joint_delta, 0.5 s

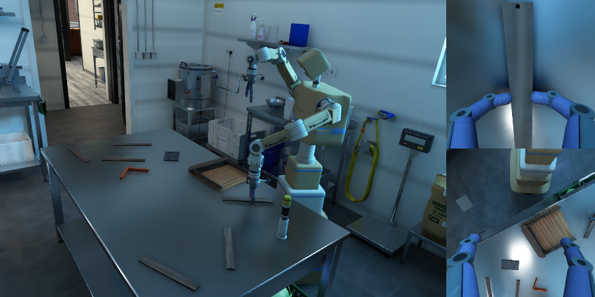R joints 145 -6 -124 66 -84 64 58, 395 -107 441, 0 0 -100, 0 100 0, 126, tips 0 -74 146, 0 74 147. L joints 82 37 -118 62 -57 8 21, 441 406 6, 0 0 -100, 14 99 0, 26, tips 0 23 129, 0 -20 129. Torso joints 515. Base. Camera 840 1883 894, -14 -92 -37, -99 12 7

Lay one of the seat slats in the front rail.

R500501501501500499500500i500500500 L580542524586420494520485t500492496i500514493 B500500500
